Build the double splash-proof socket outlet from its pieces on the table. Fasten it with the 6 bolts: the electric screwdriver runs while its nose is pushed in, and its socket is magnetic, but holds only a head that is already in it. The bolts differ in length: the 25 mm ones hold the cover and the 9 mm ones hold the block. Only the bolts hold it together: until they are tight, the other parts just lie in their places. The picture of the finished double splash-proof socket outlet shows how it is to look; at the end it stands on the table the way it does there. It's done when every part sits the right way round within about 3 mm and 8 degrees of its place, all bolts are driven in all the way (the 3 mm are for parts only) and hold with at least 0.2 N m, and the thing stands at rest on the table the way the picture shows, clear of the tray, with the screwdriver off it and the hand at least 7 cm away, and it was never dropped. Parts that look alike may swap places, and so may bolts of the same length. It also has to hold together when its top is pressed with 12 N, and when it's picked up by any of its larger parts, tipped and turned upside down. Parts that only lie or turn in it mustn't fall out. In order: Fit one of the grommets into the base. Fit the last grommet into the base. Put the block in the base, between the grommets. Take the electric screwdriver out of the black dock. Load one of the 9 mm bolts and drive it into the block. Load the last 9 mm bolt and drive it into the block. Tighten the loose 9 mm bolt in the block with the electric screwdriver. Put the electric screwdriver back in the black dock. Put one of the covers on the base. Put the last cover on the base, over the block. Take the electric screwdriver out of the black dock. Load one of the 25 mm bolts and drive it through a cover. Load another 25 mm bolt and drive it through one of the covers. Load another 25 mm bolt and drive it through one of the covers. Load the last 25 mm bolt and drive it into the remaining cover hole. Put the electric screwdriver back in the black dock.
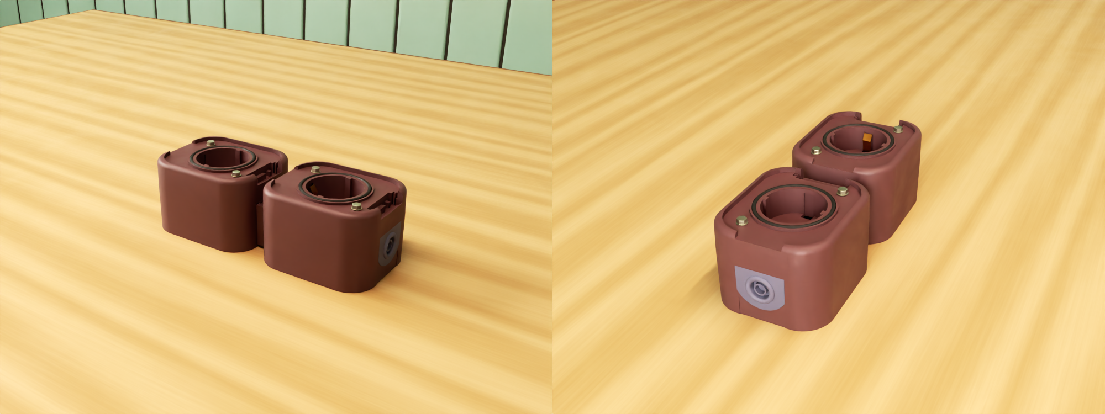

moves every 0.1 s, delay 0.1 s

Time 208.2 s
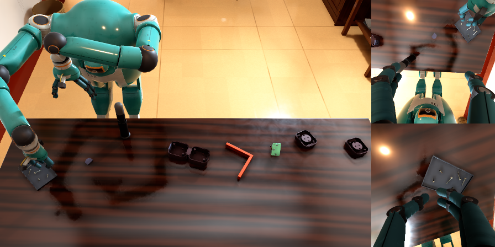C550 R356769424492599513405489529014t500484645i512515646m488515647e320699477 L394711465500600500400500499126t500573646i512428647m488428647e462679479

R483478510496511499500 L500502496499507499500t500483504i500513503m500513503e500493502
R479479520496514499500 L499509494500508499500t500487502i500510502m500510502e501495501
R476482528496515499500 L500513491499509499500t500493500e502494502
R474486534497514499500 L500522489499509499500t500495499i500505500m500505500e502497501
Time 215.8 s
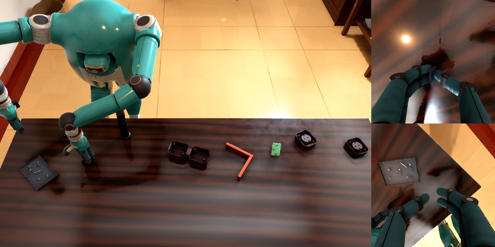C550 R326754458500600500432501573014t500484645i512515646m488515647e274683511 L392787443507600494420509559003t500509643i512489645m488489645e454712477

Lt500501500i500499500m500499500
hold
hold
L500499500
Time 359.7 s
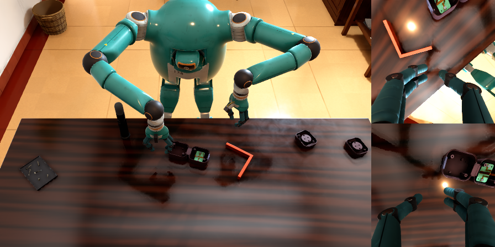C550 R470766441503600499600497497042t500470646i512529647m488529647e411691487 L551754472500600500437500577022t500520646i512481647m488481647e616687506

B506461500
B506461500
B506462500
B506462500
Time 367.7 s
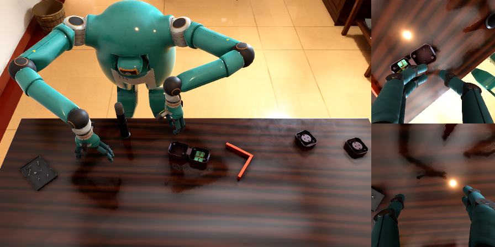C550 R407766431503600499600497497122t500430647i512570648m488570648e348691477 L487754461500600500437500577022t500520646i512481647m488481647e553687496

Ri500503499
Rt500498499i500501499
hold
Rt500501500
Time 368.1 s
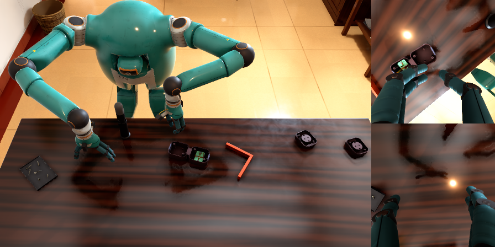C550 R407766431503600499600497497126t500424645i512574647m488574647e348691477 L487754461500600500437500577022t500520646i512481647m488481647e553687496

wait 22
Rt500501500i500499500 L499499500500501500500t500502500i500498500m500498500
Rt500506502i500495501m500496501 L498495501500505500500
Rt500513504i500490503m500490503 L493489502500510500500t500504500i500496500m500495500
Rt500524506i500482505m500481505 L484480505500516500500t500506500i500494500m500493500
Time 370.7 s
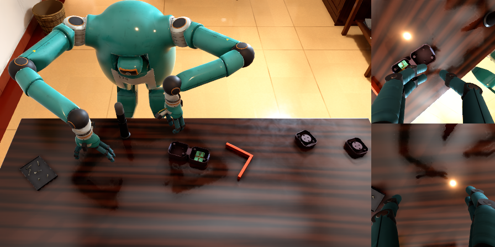C550 R407766431503600499600497497126t500428646i512571647m488572647e348691477 L487752462500600500441500581025t500521646i512479647m488480647e553687496

Rt500523504i500483504m500482504 L474474508500521500500t500504500i500496500m500496500
Rt500525502i500480503m500480503 L468473509500521500500t500508500i500492500m500492500
Rt500513500i500489501m500489501 L464474509500519500500t500504499i500496499m500497499
Rt500513498i500489499m500489499 L463476509501517500500t500509499i500491499m500491499
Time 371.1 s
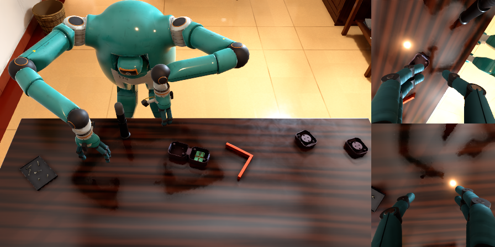C550 R407766431503600499600497497077t500456651i512550652m488550652e348691477 L475742465500600500467500594038t500528646i512473647m488473647e547684491

Rt500506497i500494498m500494498 L463478510501516500500t500503500i500497500m500497500e470488482
Rt500511495i500490497m500490497 L461480511500516500500t500509500i500491500m500491500
Rt500508495i500491496m500491496 L460481512500516500500t500505500i500495500m500495500
Rt500517492i500483494m500483494 L459481513500517500500t500509500i500491500m500491500
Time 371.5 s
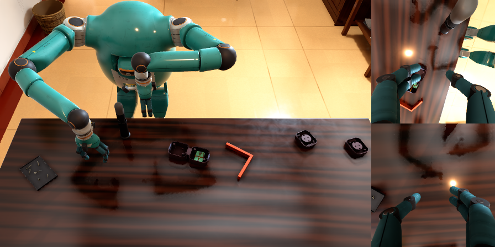C550 R407766431503600499600497497055t500468648i512539649m488539650e348692477 L458732470500600500492500600053t500536646i512466647m488466647e534679483

Ri500485495m500485495 L459484513500518500500t500504500i500496500m500496500
Rt500512494i500487496m500487496 L458487513500519501500t500507500i500493500m500493500e460491489
Rt500503498i500496498m500496498 L458492512500521501500
Rt500502497i500497497m500497497 L463503510500523500500
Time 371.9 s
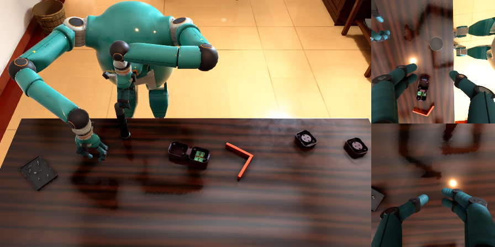C550 R407766431503600499600497497023t500483640i512523644m488523644e348692477 L440726476500600500520500598067t500543646i512459647m488459647e516675477

Rt500498498i500501498m500501498 L471510507500523500500
Rt500501497i500498498m500499498 L484513504500517500500
Rt500503497i500498498m500498498 L493510502500510501500
Rt500503497i500497498m500497498 L498505501500505501500
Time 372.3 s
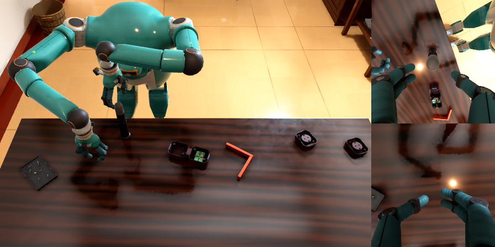C550 R407766431503600499600497497021t500483637i512521641m488522642e348692477 L429729479501600500547500588071t500545645i512456646m488457647e503678474

Ri500498498m500498498
hold
Rt500501498i500497492m500497492
Rt500508488i500487483m500487483
Rt500509483
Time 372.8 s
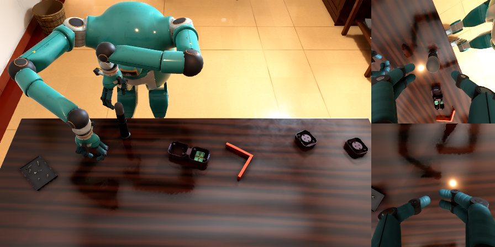C550 R407766431503600499600497497013t500487634i512517635m488517636e348692477 L429730479500600500550500587072t500545645i512456646m488457647e503679474

Rt500506487i500494492m500494492
Rt500503496i500498499m500498499
Rt500496507i500503507m500503507
Rt500495509
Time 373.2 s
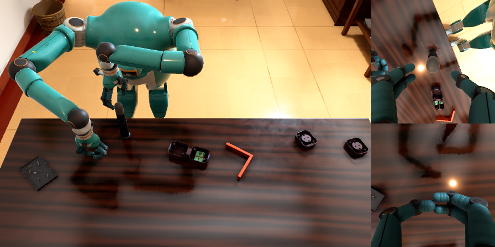C550 R407766431503600499600497497000t500495620i512507624m488508625e348692477 L429730479500600500550500587072t500545645i512456646m488457647e503679474

Rt500494508
hold
hold
hold
hold
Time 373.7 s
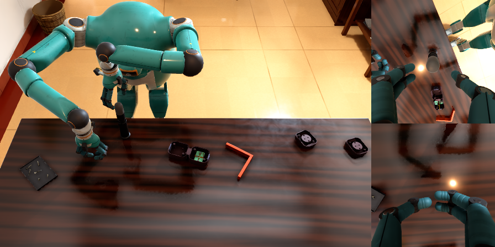C550 R407766431503600499600497497005t500488629i512510630m488511631e348692477 L429730479500600500550500587072t500545645i512456646m488457647e503679474

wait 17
L500502500
L499506500
L499514501t500498500i500502500m500502500
L499523501t500494500i500504500m500504500
L499531500500500501500t500487499i500510500m500510500
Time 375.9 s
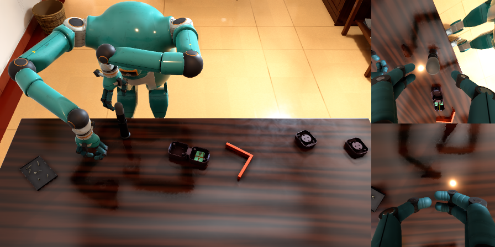C550 R407766431503600499600497497005t500488629i512510630m488511631e348692477 L429733479500600500550500587071t500545645i512457646m488457647e503680473

L500535500t500477496i500518498m500518498
L500536501t500477495i500519497m500519497
L500535501t500504501i500499500m500499500
L500530500t500511503i500494502m500494502
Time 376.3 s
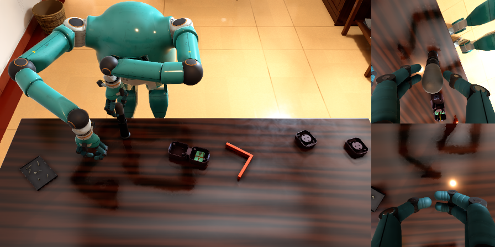C550 R407766431503600499600497497005t500488629i512510630m488511631e348692477 L428748479500600500550500587035t500524643i512472645m488472645e503689472

L500522500t500514503i500492502m500491502
L500512500t500505501m500497501
L500505500t500501500m500499500
hold
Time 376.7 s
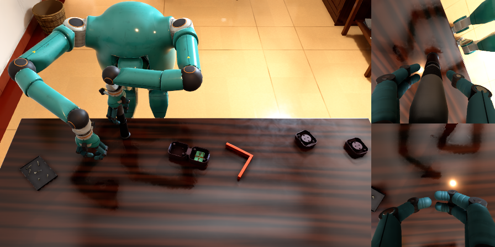C550 R407766431503600499600497497005t500488629i512510630m488511631e348692477 L428757479499600500550500587052t500536645i512467647m488466647e503695471

hold
hold
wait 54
L500502499
L499503499
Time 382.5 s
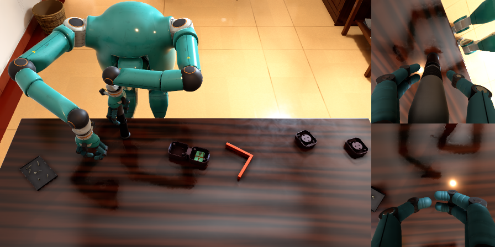C550 R407766431503600499600497497005t500488629i512510630m488511631e348692477 L428758479499600500550500587052t500536645i512467647m488466647e503695471

L499504500
L500504500
L500505500
L500504500
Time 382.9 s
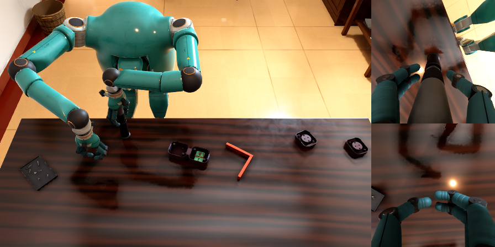C550 R407766431503600499600497497005t500488629i512510630m488511631e348692477 L428760479499600500550500587052t500536645i512467647m488466647e503696471

L500503500
L500500500
hold
hold
hold
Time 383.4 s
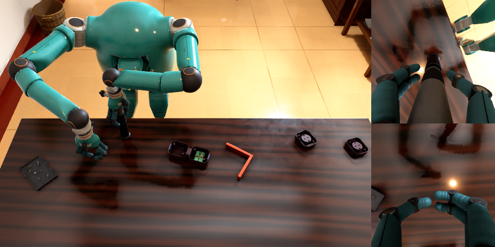C550 R407766431503600499600497497005t500488629i512510630m488511631e348692477 L428760479499600500550500587052t500536645i512467647m488466647e503696471

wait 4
Lt500497500i500504500m500504500
Lt500488500i500512500m500512500
Lt500488500i500512500m500512500
Lt500488500i500512500m500513500
Lt500498499i500502499m500502499
Lt500493498i500505498m500505498
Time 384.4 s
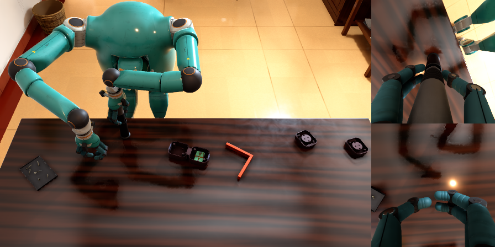C550 R407766431503600499600497497005t500488629i512510630m488511631e348692477 L428760479499600500550500587030t500524646i512478647m488478647e503696471

Lt500486495i500509497m500510496
Lt500481493i500513496m500514495
hold
Lt500481493i500512496m500515496
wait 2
Lm500514495
hold
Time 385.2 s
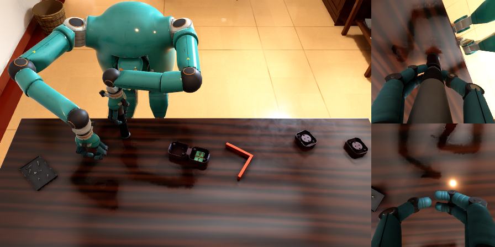C550 R407766431503600499600497497005t500488629i512510630m488511631e348692477 L428760479499600500550500587024t500522645i512482645m488480646e503697471

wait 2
L500498500
L500495500
L500485500
L500474500i500512496
L500463500
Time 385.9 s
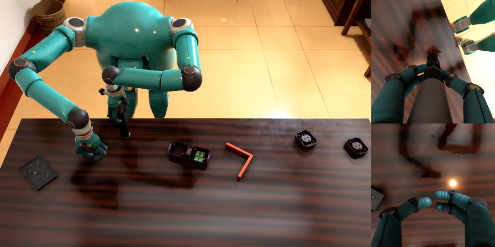C550 R407766431503600499600497497005t500488629i512510630m488511631e348692477 L428756479499600500550500587024t500522645i512482646m488480646e503695471

L499455500
L500453500
L501455500
L500455500
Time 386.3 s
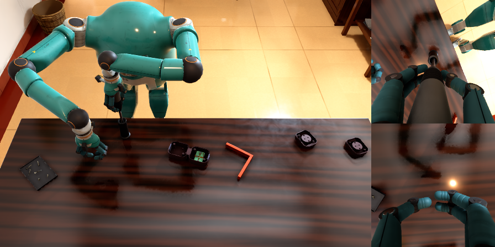C550 R407766431503600499600497497005t500488629i512510630m488511631e348692477 L428737479499600500550500587024t500522645i512482646m488480646e503685472

L500457500t500482493
L500466500
L500478500e498485504
L500488500
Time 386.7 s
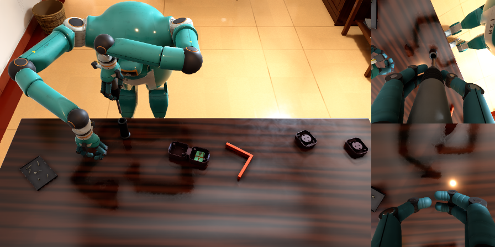C550 R407766431503600499600497497005t500488629i512510630m488511631e348692477 L428721479499600500550500587024t500522645i512482646m488480646e503676474

hold
hold
hold
hold
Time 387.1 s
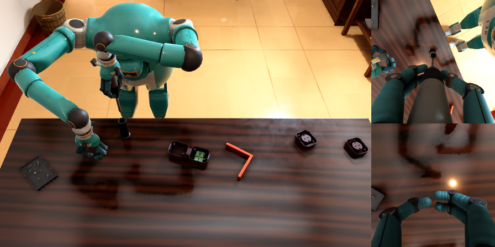C550 R407766431503600499600497497005t500488629i512510630m488511631e347692476 L428719479499600500550500587024t500522645i512482646m488480646e502674475

hold
hold
hold
hold
hold
hold
Li500513495
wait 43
Lm500514496
hold
hold
Lm500514495
hold
hold
hold
hold
hold
hold
hold
hold
hold
hold
hold
hold
hold
hold
Li500514494
hold
Li500514495
hold
hold
hold
hold
hold
hold
hold
hold
hold
hold
hold
hold
hold
hold
hold
hold
hold
hold
hold
hold
hold
hold
hold
hold
R499499500500496500500
R498497500500491500500
R496494499499482500500
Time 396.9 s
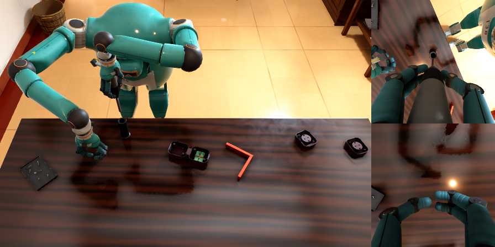C550 R407766431503600499600497499005t500488629i512510630m488511631e347693476 L428719479499600500550500587024t500522645i512482646m488480646e502674475

R493491499499471501500 Li500514494
R487491498499464501500
R482493496499461501500
R476496496499460501500 Lt500483494
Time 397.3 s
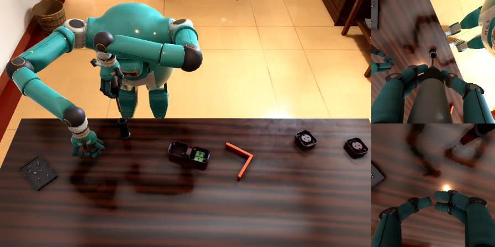C550 R404762430503600498592498538005t500488629i512510630m488511631e345692478 L428719479499600500550500587024t500522645i512482645m488480646e502674475

R472497496500460501500t500499500i500501500m500501500
R468499494500460501500
R465503493499460501500
R463506493499460501500
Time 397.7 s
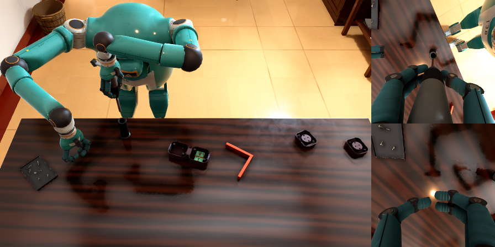C550 R392761428502600499554500584006t500488629i512511630m488511631e338693481 L428719479499600500550500587024t500522645i512482645m488480646e502674475

R462508493499460501500t500499500i500501500e484502510
R461510493499460501500
R461512493500459501500
R462514494500459500500
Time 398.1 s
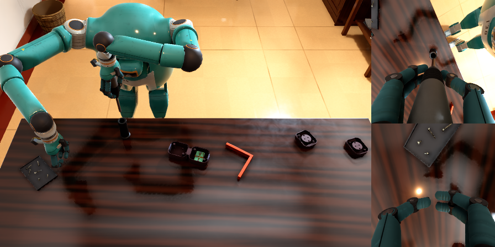C550 R375764425501600499497501600007t500487629i512512630m488511631e331694486 L428719479499600500550500587024t500522645i512482645m488480646e502674475

R463514494499460500500
R465515495499460501500
R468517496500459501500 L500499500
R473518496500459501500
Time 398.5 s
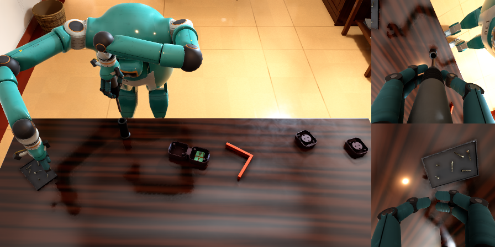C550 R359771423501600499440501580008t500487629i512512631m488511631e326698489 L428719479499600500550500587024t500522645i512482645m488480646e502674475

R477518496499460500500
R482519496499461500500
R487520497500462501500e502508498
R493517498500469501500
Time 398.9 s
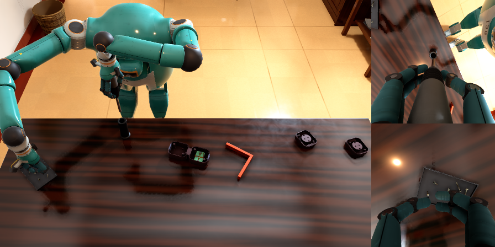C550 R348779421501600500405501531008t500487629i512512631m488511631e324703490 L428719479499600500550500587024t500522645i512482645m488480646e502674475

R496511499500478500500
R497505500499488500500
hold
hold
